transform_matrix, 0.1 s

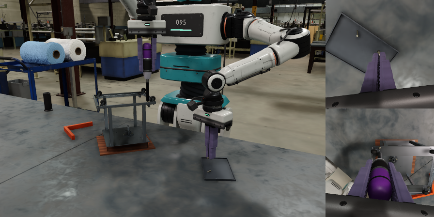R 426 6 312, 0 0 -100, 63 -77 0, 32. L 434 267 34, -4 1 -100, -33 -95 1, 2. Base. Camera 1268 562 459, -83 -48 -29, -50 86 0
right matrix: 0.774 0.633 0.004 0.426 0.633 -0.774 0.004 0.006 0.005 0.000 -1.000 0.312; gripper: 0.032
left matrix: 0.944 -0.326 -0.043 0.434 -0.326 -0.945 0.006 0.267 -0.042 0.009 -0.999 0.034; gripper: 0.002
base: 0.000 0.000 0.000

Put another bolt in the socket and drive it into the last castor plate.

right matrix: 0.774 0.633 0.006 0.426 0.633 -0.774 0.005 0.006 0.008 0.000 -1.000 0.305; gripper: 0.023
left matrix: 0.911 -0.409 -0.052 0.428 -0.412 -0.908 -0.076 0.257 -0.017 0.091 -0.996 0.056; gripper: 0.000
